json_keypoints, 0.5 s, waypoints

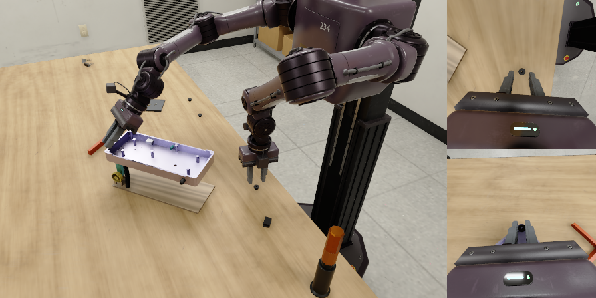R 723 -146 172, 70 8 -71, 12 -99 0, 15. L 323 50 42, 0 0 -100, -99 17 0, 32. Base. Camera 758 764 782, -33 -73 -60, -91 41 0
{"right": {"points": [638.7, -156.0, 257.3, 720.7, -128.6, 172.3, 724.9, -163.3, 172.4]}, "left": {"points": [322.8, 49.9, 162.3, 297.4, 54.3, 42.3, 348.9, 45.6, 42.4]}, "base": [0.0, 0.0, 0.000]}

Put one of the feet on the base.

{"right": {"points": [646.9, -154.7, 248.5, 730.2, -134.6, 163.8, 732.6, -154.5, 163.8]}, "left": {"points": [323.7, 50.1, 162.4, 297.3, 54.0, 42.5, 348.8, 45.0, 42.2]}, "base": [0.0, -0.6, 0.000]}
